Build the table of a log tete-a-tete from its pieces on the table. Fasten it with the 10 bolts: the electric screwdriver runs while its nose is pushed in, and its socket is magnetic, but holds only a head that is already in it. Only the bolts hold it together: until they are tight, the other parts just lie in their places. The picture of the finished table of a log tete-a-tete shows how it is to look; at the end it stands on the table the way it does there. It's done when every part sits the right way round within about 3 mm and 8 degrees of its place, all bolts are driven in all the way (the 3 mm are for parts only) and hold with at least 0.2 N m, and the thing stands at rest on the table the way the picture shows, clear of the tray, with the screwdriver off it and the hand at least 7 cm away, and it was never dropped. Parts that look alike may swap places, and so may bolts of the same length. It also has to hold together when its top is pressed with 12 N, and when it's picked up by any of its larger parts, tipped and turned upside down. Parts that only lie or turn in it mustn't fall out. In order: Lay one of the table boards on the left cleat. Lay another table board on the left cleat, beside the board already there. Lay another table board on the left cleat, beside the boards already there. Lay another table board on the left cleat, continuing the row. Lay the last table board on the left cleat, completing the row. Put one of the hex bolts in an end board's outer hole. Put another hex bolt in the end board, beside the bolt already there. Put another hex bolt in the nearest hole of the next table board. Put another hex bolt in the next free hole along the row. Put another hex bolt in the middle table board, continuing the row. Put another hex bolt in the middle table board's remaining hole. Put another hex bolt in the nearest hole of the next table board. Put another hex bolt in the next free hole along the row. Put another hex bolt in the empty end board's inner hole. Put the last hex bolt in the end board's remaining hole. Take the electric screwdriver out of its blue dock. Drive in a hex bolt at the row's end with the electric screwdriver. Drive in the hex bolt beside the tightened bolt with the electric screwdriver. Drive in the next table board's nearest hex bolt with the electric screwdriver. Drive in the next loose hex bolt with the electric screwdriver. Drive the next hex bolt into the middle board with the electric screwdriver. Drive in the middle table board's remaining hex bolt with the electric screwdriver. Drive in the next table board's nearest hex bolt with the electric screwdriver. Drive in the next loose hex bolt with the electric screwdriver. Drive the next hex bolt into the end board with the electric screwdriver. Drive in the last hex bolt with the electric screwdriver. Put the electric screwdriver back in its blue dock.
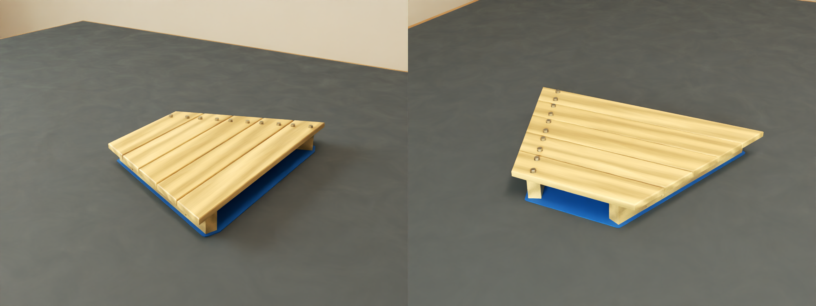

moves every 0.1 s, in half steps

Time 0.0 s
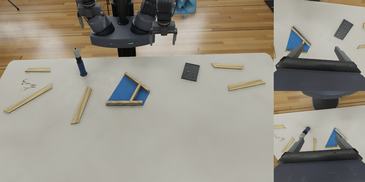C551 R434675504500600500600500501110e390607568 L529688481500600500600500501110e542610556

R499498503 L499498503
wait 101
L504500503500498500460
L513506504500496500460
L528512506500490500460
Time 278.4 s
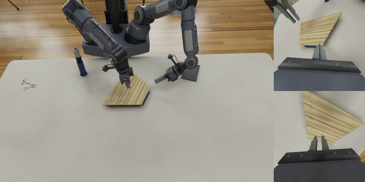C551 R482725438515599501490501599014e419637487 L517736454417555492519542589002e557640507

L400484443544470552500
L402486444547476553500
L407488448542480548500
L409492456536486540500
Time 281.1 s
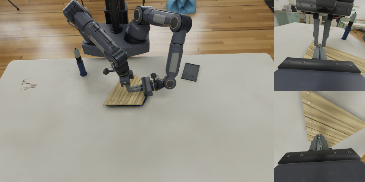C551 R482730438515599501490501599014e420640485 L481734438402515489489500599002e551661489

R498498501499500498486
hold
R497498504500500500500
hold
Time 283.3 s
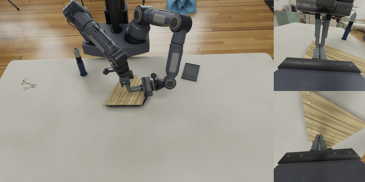C551 R482730438515599501490501599006e420639485 L481734438402515489489500599002e551661489

hold
hold
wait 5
L501496502
L508496503
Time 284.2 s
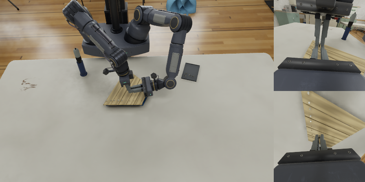C551 R482730438515599501490501599006e420639485 L481733438402515489489500599009e552661489

L522496504497500499500
L535492507497502499503
R496502497 L547492512490502494500
R493506490 L553494520480504488500
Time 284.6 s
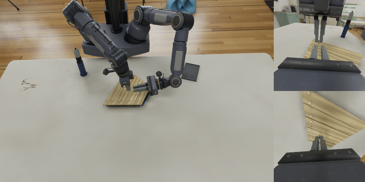C551 R482731437515599501490501599006e420640485 L490733439402517489490506599012e554660491

R488516477 L558498527467508479500
R484526463 L554502531456512471500
R484532463 L553504534447516466500
R487534473 L553506538443522462500
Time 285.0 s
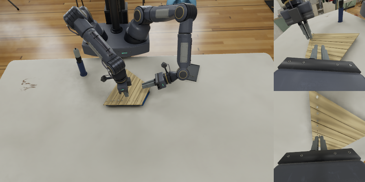C551 R479737430515599501490500599006e420645481 L502733446407534490505540592012e558652498

R494530487 L554506540442528460500
R496520497 L554506540443530462500
R498510501 L554508540445534463500
L556508539447538462500
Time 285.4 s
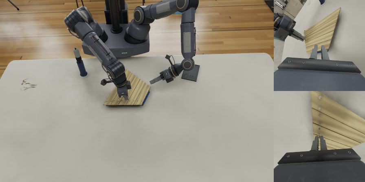C551 R479741429515599501490501599006e421649480 L513735453415552491534566567012e559643507

L556506539449540461500
L557504538452542462500
L557504538454546463500
L558504540456550462500
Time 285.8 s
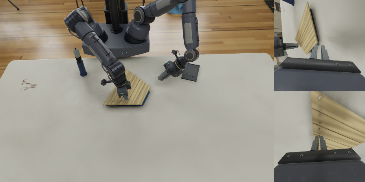C551 R479741429515599501490501599006e421649480 L528737462432573493571568518012e559635515

L556504541461552463500
L558502540463554463500
L556502539466556463500
L556500541470558463500
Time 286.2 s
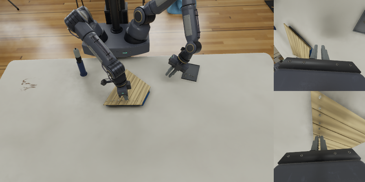C551 R479741429515599501490501599006e421649480 L541738470451587495583545469012e558629523

L559500542473560464500
L558502540477562467500
L560502539480566465500
L562502538485566465500
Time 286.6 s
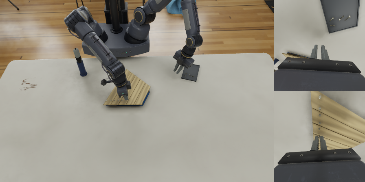C551 R479741429515599501490501599006e421649480 L554738478472596497566517427012e556624530

L559502537488564468500
L557502538493564468500
L555506537495560469500
L546516533498552474500
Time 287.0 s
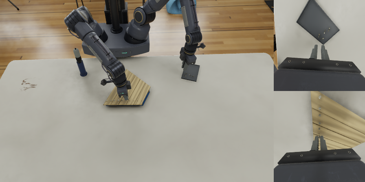C551 R479741429515599501490501599006e421649480 L567740485493600500528501404012e554621533

L530526523500536482500
L517532516499522489500
L506530508500512496500
L500522504
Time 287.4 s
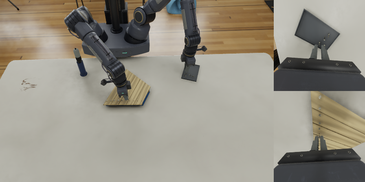C551 R479741429515599501490501599006e421649480 L570746488500600500513500401012e556624532

L498510501
hold
hold
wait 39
R498502501
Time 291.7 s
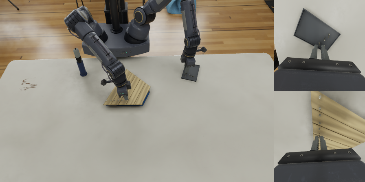C551 R479741429515599501490501599006e421649480 L570747487500600500513500401012e556624531

R497506499
R496508500
R496508502
R497506504
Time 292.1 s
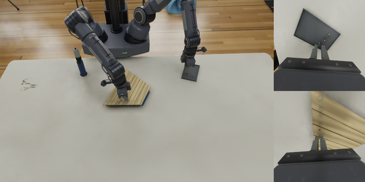C551 R478743429515599501490501599006e421650479 L570747487500600500513500401012e556624531

hold
R498500501
R498502501
R499502503
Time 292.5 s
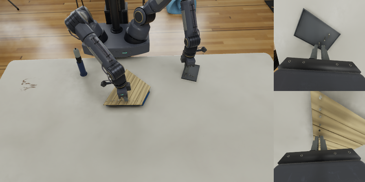C551 R478743429515599501490501599006e421650479 L570747487500600500513500401012e556624531

hold
R499502503
hold
R498504501
R498508501
R498510501
R498498501
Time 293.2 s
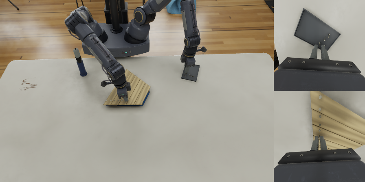C551 R478743429515599501490501599006e421650479 L570747488500600500513500401012e556624530

hold
hold
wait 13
R499498503
hold
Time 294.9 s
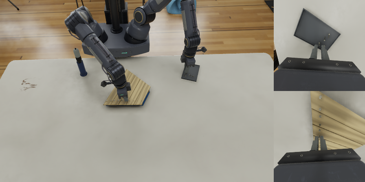C551 R478743429515599501490501599006e421650479 L570747487500600500513500401012e556624531

R500498504
R499500503
hold
R498502501
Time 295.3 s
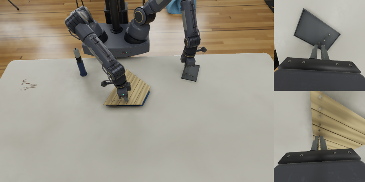C551 R479744429515599501490501599006e421650479 L570747487500600500513500401012e556624531

R497502504
hold
R497500504
hold
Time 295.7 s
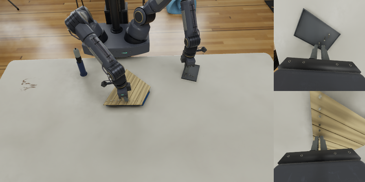C551 R479744429515599501490501599006e421650479 L570747487500600500513500401012e556624531

R498502501
R498504501
R499504503
R499502503
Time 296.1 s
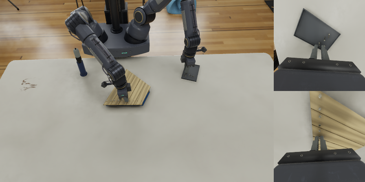C551 R479745429515599501490501599006e421651479 L570747487500600500513500401012e556624531

hold
R499500503
hold
hold
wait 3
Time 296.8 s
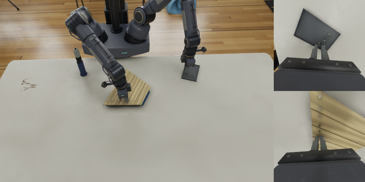C551 R479745429515599501490501599006e421651479 L570747487500600500513500401012e556624531

hold
hold
hold
hold
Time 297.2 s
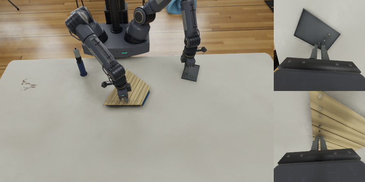C551 R479745429515599501490501599006e421651479 L570747487500600500513500401012e556624531

hold
hold
hold
hold
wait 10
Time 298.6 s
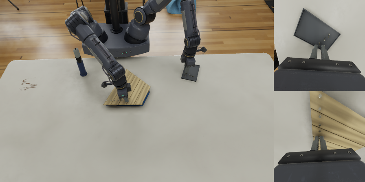C551 R479745429515599501490501599006e421651479 L570747487500600500513500401012e556624531

L499502503
L499506503
L501508502
L501508502
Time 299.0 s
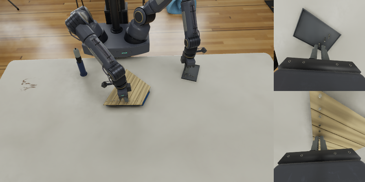C551 R479745429515599501490501599006e421651479 L571749487500600500513500401012e557625530

L502506504
L502506504
L501508502
L498508501
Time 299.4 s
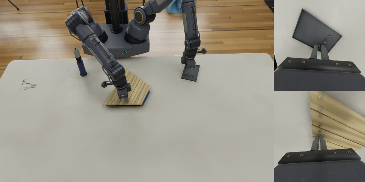C551 R479745429515599501490501599006e421651479 L571751488500600500513500401012e558626529

L498506501
L499506503
L499508503
L499508503
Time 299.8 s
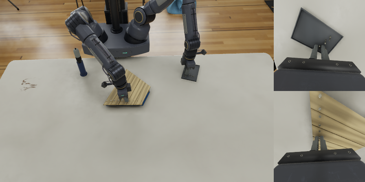C551 R479745429515599501490501599006e421651479 L571753488500600500513500401012e559627528

L498504501
L498502501
L498502501
hold
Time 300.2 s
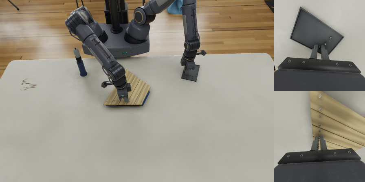C551 R479745429515599501490501599006e421651479 L571754488500600500513500401012e559628527

L498502501
L499502503
L499502503
L499498503
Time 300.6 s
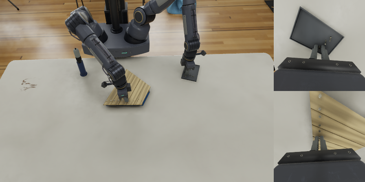C551 R479745429515599501490501599006e421651479 L571754488500600500513500401012e559628527

hold
L498498501
hold
hold
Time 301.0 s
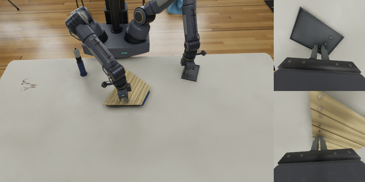C551 R479745429515599501490501599006e421651479 L571754488500600500513500401012e559628527

hold
hold
hold
L499498503500500500488
hold
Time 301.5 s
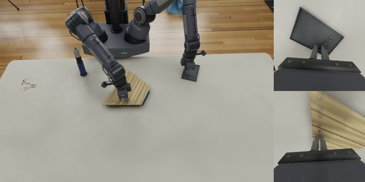C551 R479745429515599501490501599006e421651479 L571754488500600500513500401012e559628527

hold
hold
hold
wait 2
L501496502
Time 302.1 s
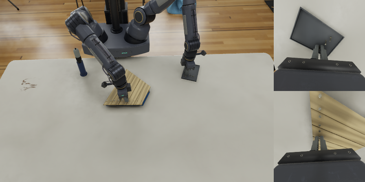C551 R479745429515599501490501599006e421651479 L571754488500600500513500401006e559628527

L504494504
L511496508
L513498509
L510500506
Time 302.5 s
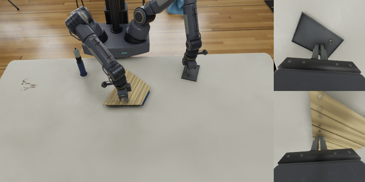C551 R479745429515599501490501599006e421651479 L574754489500600500513500401006e560628528

L504500503500500500515
L501500502500500500504
L498498501
L494496501
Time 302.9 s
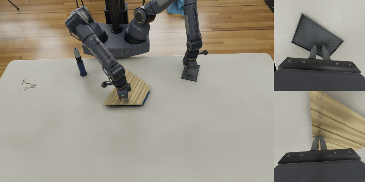C551 R479745429515599501490501599006e421651479 L574754489500600500513500401021e560629528

L491496500
L487498502
L485498501
L489500501
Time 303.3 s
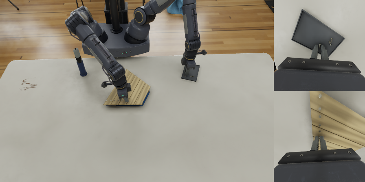C551 R479745429515599501490501599006e421651479 L572754489500600500513500401010e559628528

hold
L498500501
hold
hold
hold
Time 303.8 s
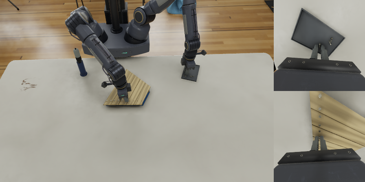C551 R479745429515599501490501599006e421651479 L572754489500600500513500401010e559628528

hold
R498498501500500500515 L498500501500500500490
R498498501500500500503
hold
hold
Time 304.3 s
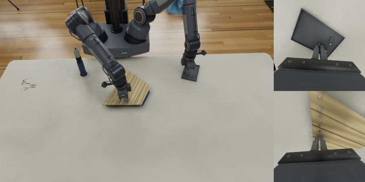C551 R479745429515599501490501599011e421651479 L572754488500600500513500401002e559628527

hold
hold
hold
hold
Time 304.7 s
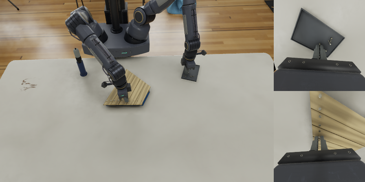C551 R479745429515599501490501599008e421651479 L572754488500600500513500401002e559628527

hold
R499496503 L499494503
R499492503 L497486504
R499478503 L496470502
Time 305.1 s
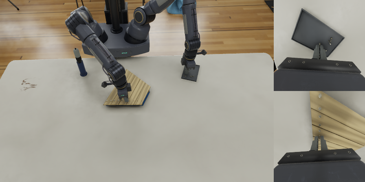C551 R479745429515599501490501599008e421651479 L572753489500600500513500401002e559628528

R497464504500500500506 L496456500498496501500
R503450510 L486450494498486505500
R506438517 L476454488499474512500
R508438529 L462468479501460520500
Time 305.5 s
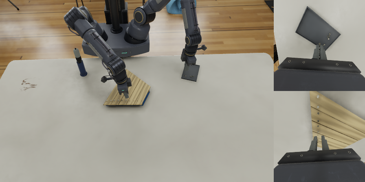C551 R480735431515599501490501599014e420645482 L569744487496600499524500403002e555623533

R507444537 L450480471504446525500
R506460535 L441490467506438530500
R505476527 L438494462510436533500
R504488516 L436494461514434533500
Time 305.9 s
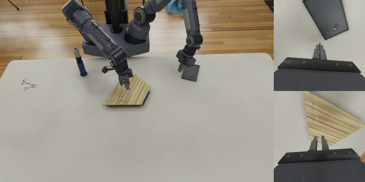C551 R481726437515599501490501599014e419638486 L559741481478598498557512419002e556625530

L436492461517436534500
L436492463520436535500
L436492463524438535500
L436492463529440535500
